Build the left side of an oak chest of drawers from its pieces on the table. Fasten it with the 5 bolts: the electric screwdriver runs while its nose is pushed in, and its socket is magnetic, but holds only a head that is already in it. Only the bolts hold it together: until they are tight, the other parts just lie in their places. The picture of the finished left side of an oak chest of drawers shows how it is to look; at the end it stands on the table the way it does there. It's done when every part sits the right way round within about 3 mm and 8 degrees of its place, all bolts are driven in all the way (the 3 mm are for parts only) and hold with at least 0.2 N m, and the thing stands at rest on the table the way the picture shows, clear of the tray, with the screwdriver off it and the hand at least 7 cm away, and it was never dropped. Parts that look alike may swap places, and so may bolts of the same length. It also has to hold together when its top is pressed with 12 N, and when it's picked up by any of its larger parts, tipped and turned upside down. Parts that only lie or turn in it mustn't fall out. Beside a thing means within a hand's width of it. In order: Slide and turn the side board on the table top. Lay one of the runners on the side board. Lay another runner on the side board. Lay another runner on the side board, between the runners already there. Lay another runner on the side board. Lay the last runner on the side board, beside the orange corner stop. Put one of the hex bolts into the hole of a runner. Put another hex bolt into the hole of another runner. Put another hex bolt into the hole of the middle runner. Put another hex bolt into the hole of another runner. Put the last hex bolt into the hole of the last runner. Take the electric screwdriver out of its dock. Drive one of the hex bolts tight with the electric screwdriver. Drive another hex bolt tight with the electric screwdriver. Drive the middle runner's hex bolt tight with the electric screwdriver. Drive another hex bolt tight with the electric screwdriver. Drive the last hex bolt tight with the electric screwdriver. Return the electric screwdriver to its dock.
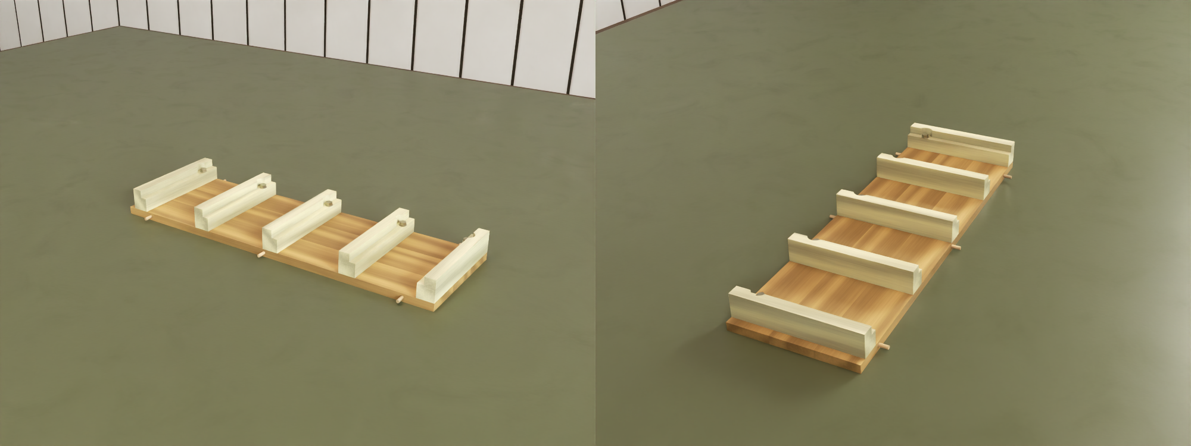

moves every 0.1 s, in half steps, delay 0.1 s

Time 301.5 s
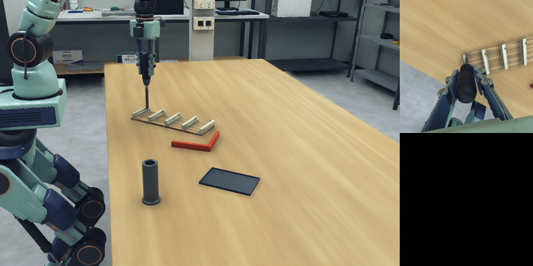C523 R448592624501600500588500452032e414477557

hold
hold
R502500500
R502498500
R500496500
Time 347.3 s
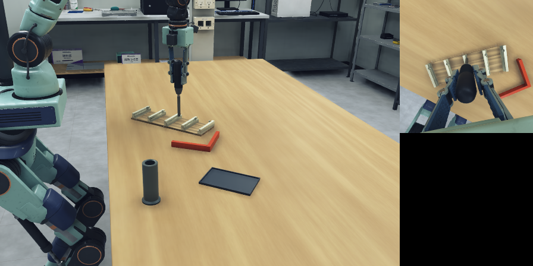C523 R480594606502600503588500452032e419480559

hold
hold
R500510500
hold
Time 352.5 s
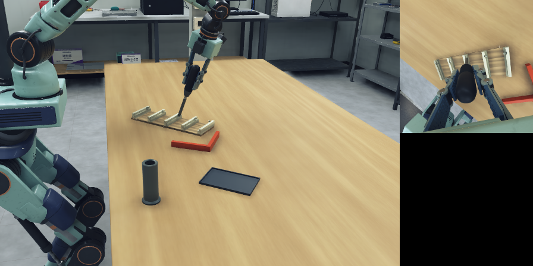C523 R492595599470593520582536455032e440497550

R509468493493500487500
R506468496486500475500
R506476496482500471500
R508486495482500471500
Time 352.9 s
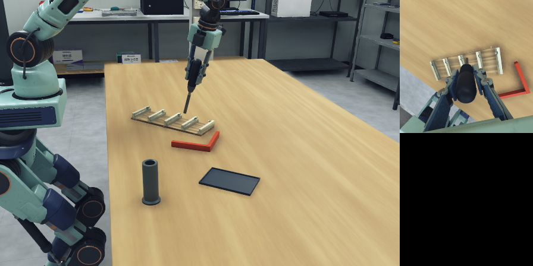C523 R494590598482597514585523453032e436492551

R508494497486500473500
R506500498490500479500
R502500498491500485500
R502500498
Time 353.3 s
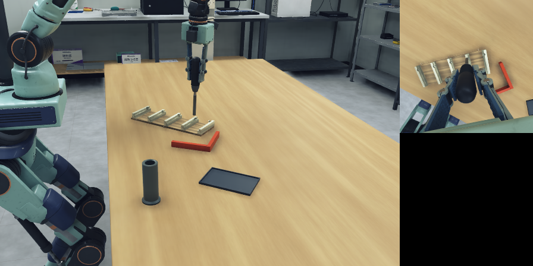C523 R496589597500600504587502452032e427485555

R500498500498500498500
hold
hold
hold
hold
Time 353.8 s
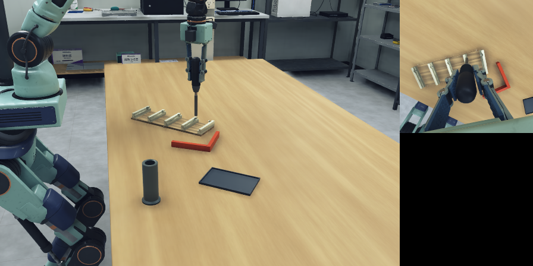C523 R496589597502600502587500452032e426484556

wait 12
R500502500
R498506500
R498508500
R498504500
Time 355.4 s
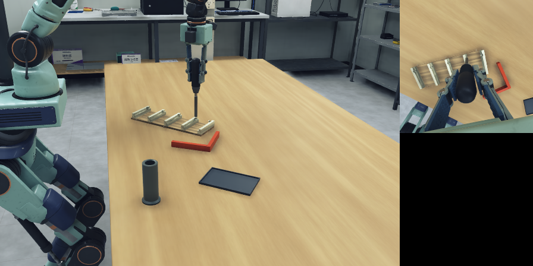C523 R496590597502600503587500452032e426484556

R498502500
R500502498
R500502498
R500502500
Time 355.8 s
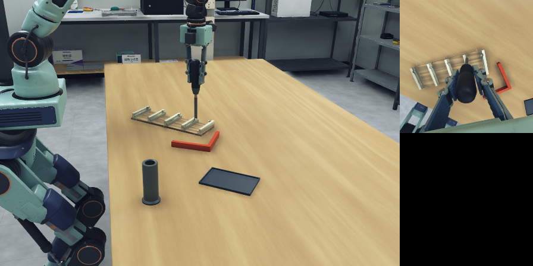C523 R496591597502600503587499452032e426484556

hold
hold
hold
hold
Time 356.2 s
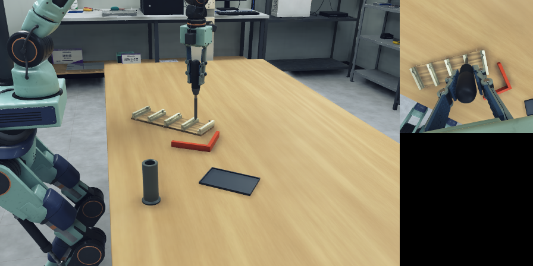C523 R496592597502600502587500452032e426484556

R500498500
hold
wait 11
R500502500
R500508500
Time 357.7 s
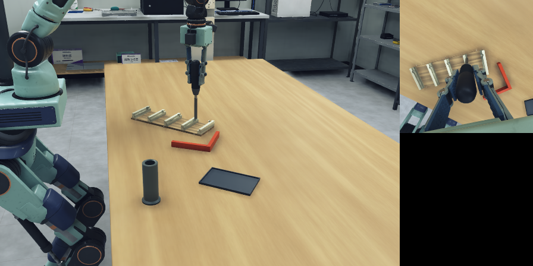C523 R496592597502600502587500452032e426484556

R500512500
R500512500
R500510500
R500510500
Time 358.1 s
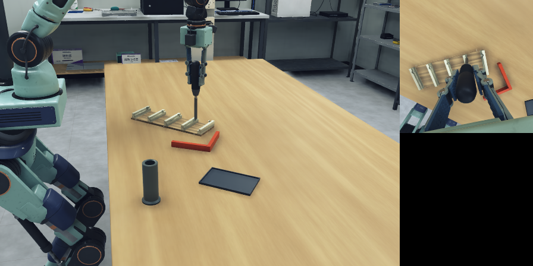C523 R496592597502600502587500452032e427485556

hold
R500510500
hold
R500510500
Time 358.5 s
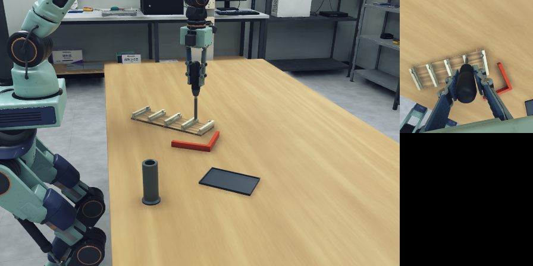C523 R496593597502600502587500452032e427485556

R500512500
hold
hold
hold
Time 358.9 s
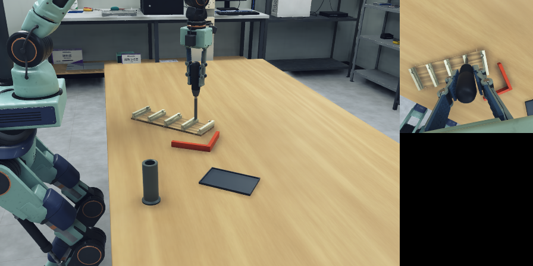C523 R496593597502600502587500452032e427485556

hold
hold
R500512500
hold
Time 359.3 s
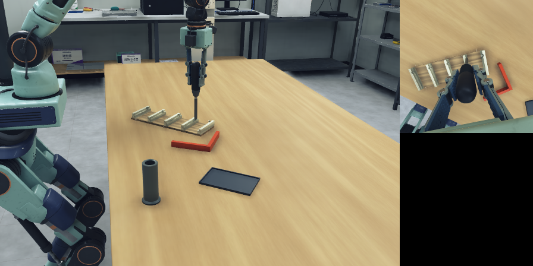C523 R496593597502600502587500452032e427485556

hold
hold
hold
hold
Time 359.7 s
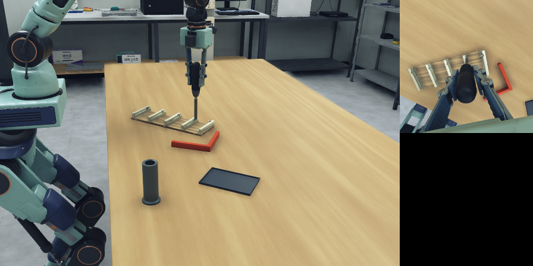C523 R496593597502600502587500452032e427485556

hold
R500512500
hold
hold
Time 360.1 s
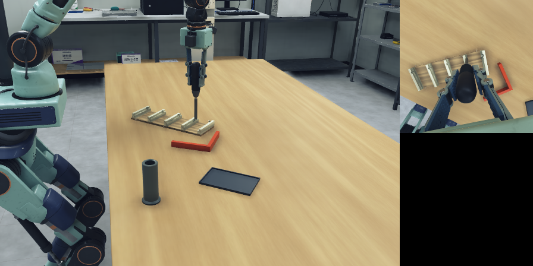C523 R496593597502600502587500452032e427485556

hold
hold
hold
R500512500
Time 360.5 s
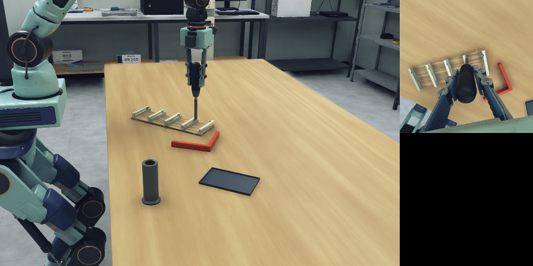C523 R496593597502600502587500452032e428485556

hold
hold
hold
hold
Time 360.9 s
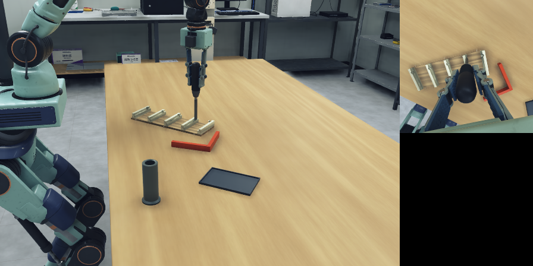C523 R496594597502600502587500452032e428485556

R498512500
hold
hold
R500512500
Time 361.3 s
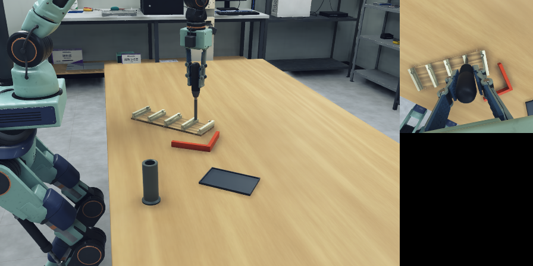C523 R496594597502600502587499452032e427485556

hold
hold
hold
hold
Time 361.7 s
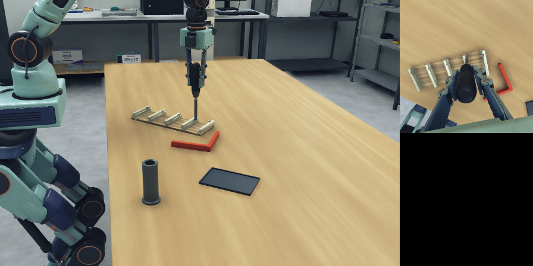C523 R496594597502600502587500452032e428485556

hold
R500512500
hold
hold
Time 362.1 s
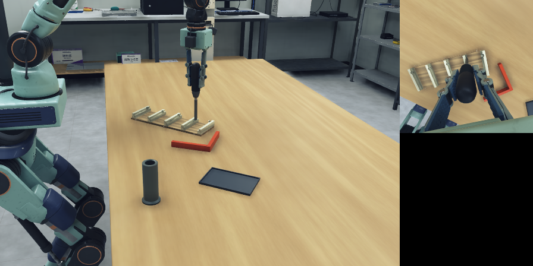C523 R496594597502600502587500452032e428485556

hold
hold
R498512500
hold
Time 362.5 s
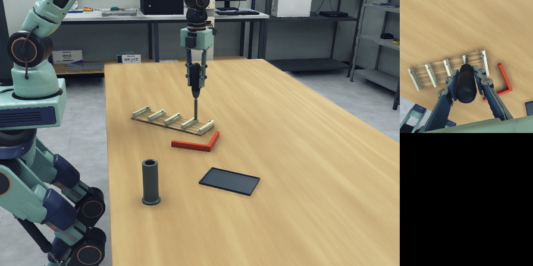C523 R496594597502600502588500452032e428486556

hold
hold
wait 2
Re489496533
hold
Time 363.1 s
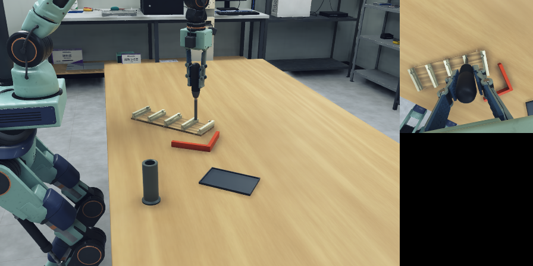C523 R496594597502600502587499452032e428485556

hold
R500512500
hold
hold
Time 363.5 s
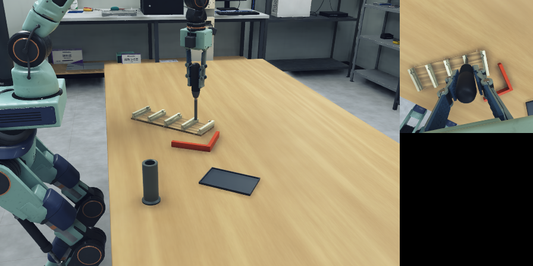C523 R496594597502600503587500451032e426485560

hold
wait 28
R504512496502500504500
R511510493505500508500
R519508489509500515500
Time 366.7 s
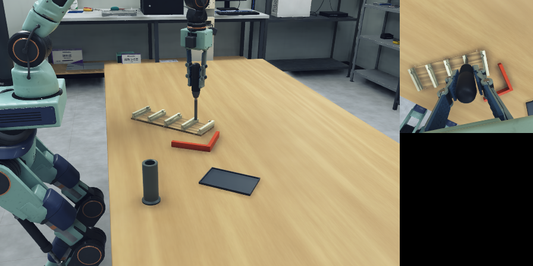C523 R496594597501600503587501451032e427485560

R525508486511500519500
R527510484512500521500
R529510484512500521500
R529512484512500521500
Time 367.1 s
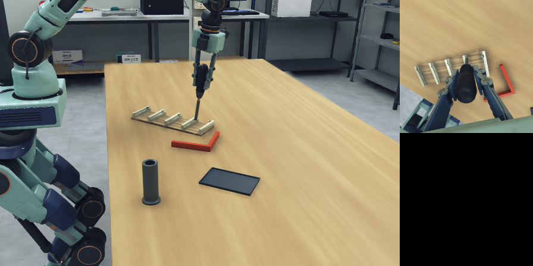C523 R502594594486598511586517452032e437493556

R529512484512500521500
R525504486511500517500
R517490489507500509500
R508474495498500496500
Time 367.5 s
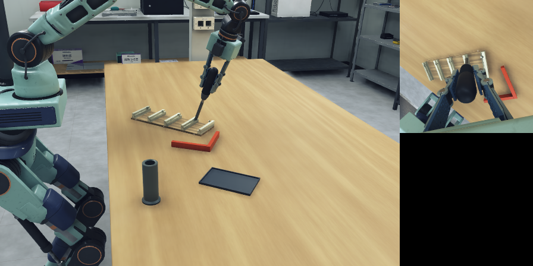C523 R508595590470593520582535455032e448508553

R502466498491500485500
R498472502486500475500
R498480500484500471500
R496488500484500471500
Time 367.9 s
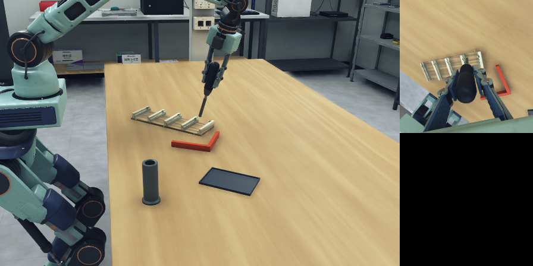C523 R509590590480597515585525453032e443500554

R498496502484500473500
R498500502489500481500
R498502502493500487500
hold
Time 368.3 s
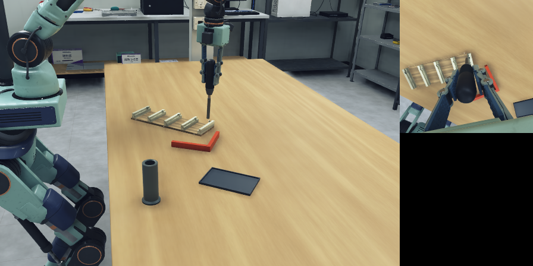C523 R509589590499600504588503452032e433490558

hold
hold
hold
hold
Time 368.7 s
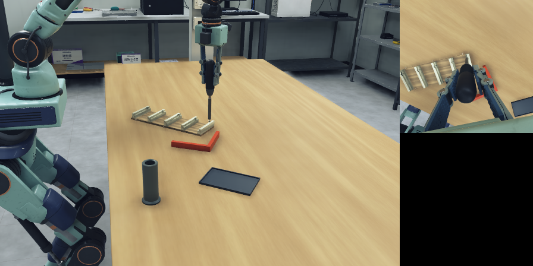C523 R509590590502600503588500452032e432489558

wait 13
R498502500
R498506500
R498506500
hold
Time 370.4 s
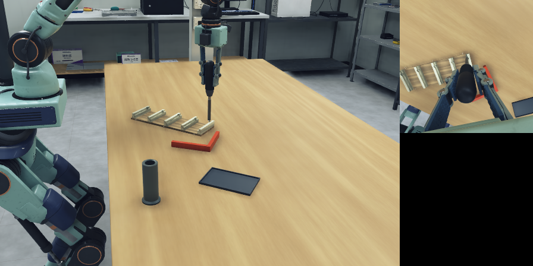C523 R508591590502600503588500452032e432489558

R500502500
R500502500
R500502500
R500502500
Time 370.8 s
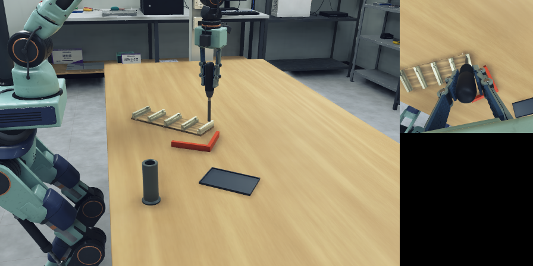C523 R508591590502600503588500452032e432489558

hold
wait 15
R500504498
hold
R502504500
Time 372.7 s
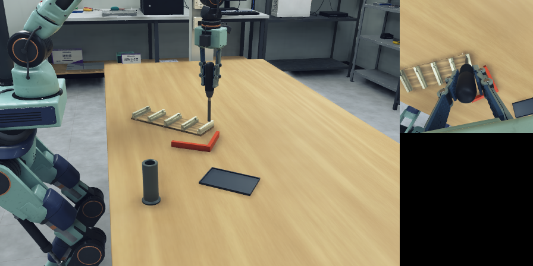C523 R508591590502600503588500452032e432489558

R502506500
hold
R500506500
hold
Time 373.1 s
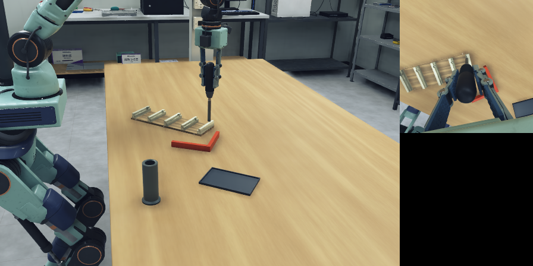C523 R508592590502600503588500452032e432489558

R500508500
hold
hold
hold
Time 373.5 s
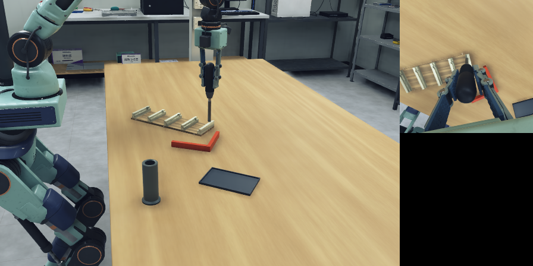C523 R508592590502600503588499452032e432489558

hold
hold
hold
hold
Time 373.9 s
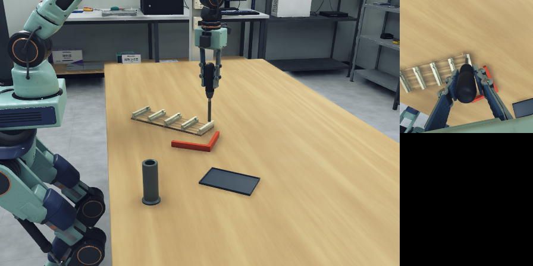C523 R508592590502600503588499452032e432489558

hold
hold
hold
hold
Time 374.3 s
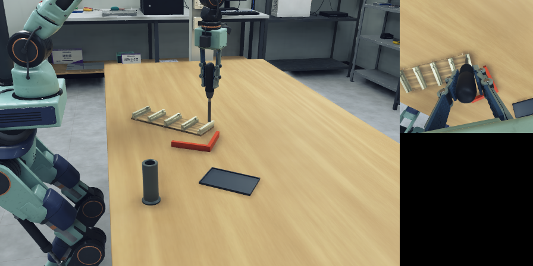C523 R508592590502600503588499452032e432489558

hold
hold
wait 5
R500508502
hold
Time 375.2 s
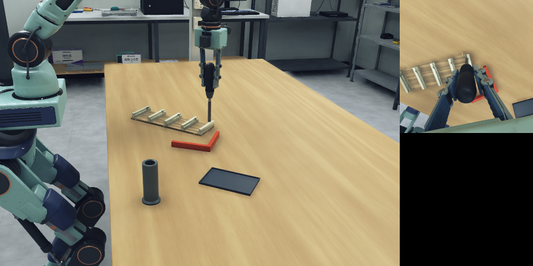C523 R508592590502600503588499452032e432489558

R500510500
hold
R500510500
hold
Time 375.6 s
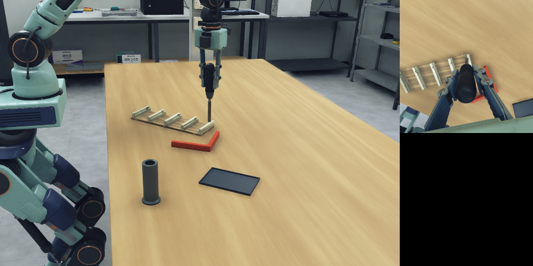C523 R508593590502600503588499452032e432490558

R500510500
R500510500
hold
R500512500
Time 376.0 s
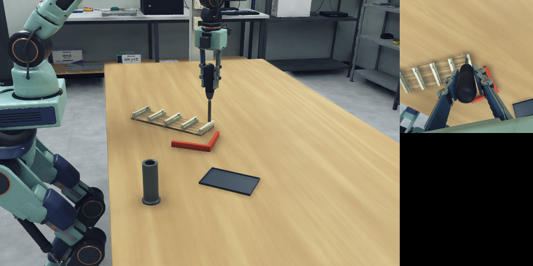C523 R508593590502600503588499452032e433490558

hold
hold
hold
hold
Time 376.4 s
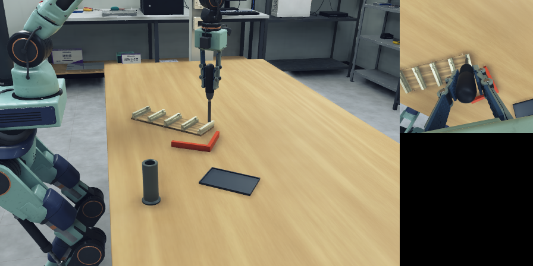C523 R508593590502600503588499452032e433490558

R500512500
hold
hold
hold
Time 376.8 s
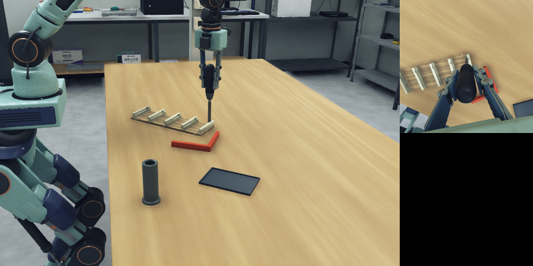C523 R508593590502600503588499452032e433490558

hold
hold
R500512500
hold
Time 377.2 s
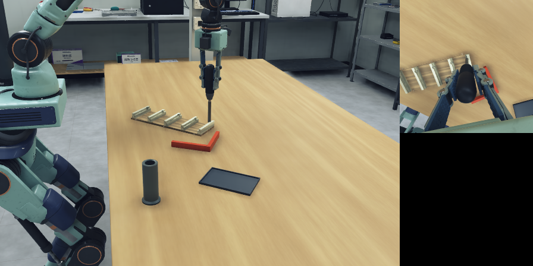C523 R508593590502600503588499452032e433490558

hold
hold
hold
hold
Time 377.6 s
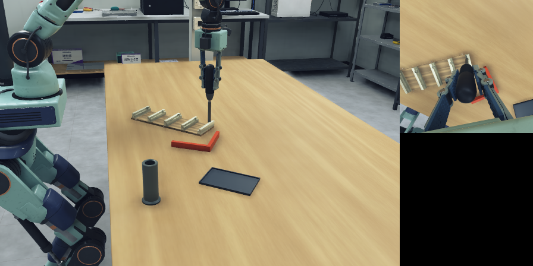C523 R508594590502600503588499452032e433490558

R500512500
hold
hold
hold
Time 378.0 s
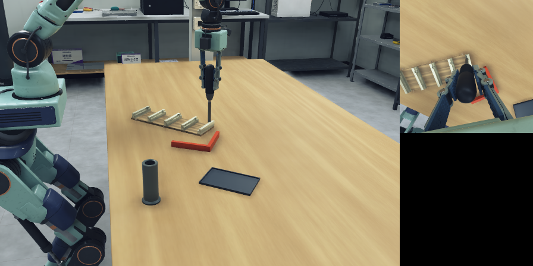C523 R508594590502600503588499452032e433490558

hold
hold
R500512500
hold
